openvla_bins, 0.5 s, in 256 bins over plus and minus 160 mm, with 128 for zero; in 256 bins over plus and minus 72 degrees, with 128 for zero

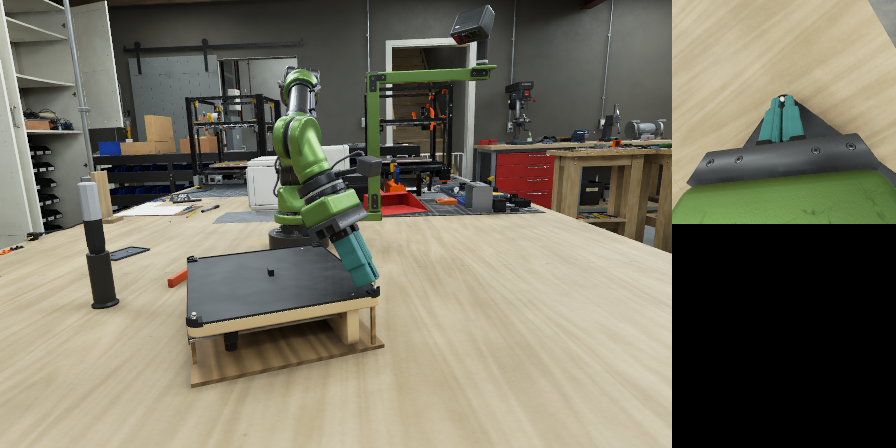R 42 73 593, 44 90 -1, -43 20 -88, 6. Camera 301, -3 -98 -20

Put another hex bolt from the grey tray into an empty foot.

128 132 129 128 128 128 0
